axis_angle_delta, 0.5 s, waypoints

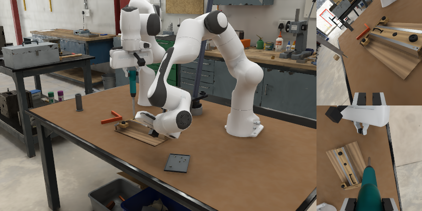R 559 78 365, 0 0 -100, 97 -26 0, 35. L 559 189 137, -22 -88 -42, -69 44 -57, 9. Camera 1456 1135 686, -67 -67 -33, -70 71 -1

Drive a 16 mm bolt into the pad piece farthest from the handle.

right position: 0.0 0.0 0.1; rotation: 0.30 -0.95 0.01 0.1; gripper: 0.0
left position: -1.8 4.8 -0.5; rotation: 0.40 -0.79 -0.46 43.5; gripper: 0.9
